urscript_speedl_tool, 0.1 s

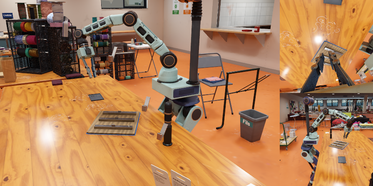R -318 384 1570, 28 89 -35, 78 0 63, 20. Base. Camera 620, -1 31 95, 100 2 0

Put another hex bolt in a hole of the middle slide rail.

speedl(in_tool([0.118, 0.083, 0.018, 0.36, -0.30, 0.62]), a=5)
rq_move(219)
set_base([0.000, 0.000, 0.00])
